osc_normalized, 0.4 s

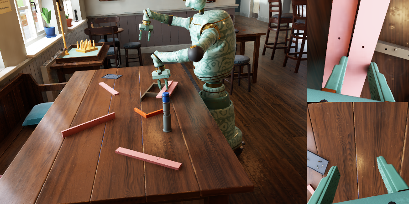R 515 -323 270, 21 0 -98, -96 -18 -20, 62. L 424 317 51, -14 6 -99, 93 -35 -15, 34. Base. Camera 568 2024 683, -4 -92 -39, -100 7 -6

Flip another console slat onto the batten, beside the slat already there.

[0.000, 0.000, 0.000, 0.000, 0.000, 0.000, -0.13, 0.003, 0.000, -0.030, 0.000, 0.000, 0.000, 0.57, 0.000, 0.000, 0.000]
